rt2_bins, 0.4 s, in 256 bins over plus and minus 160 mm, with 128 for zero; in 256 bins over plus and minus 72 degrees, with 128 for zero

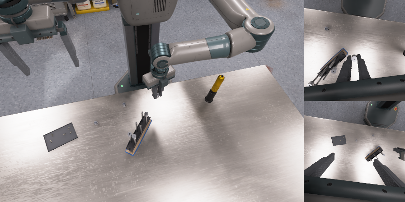R 504 -400 499, 0 0 -100, 0 100 0, 128. L 489 -57 187, 0 0 -100, -28 96 1, 18. Camera 922 -217 922, -48 15 -87, 25 97 3

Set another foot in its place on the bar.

0 128 128 128 128 128 128 0 162 80 132 128 128 167 255
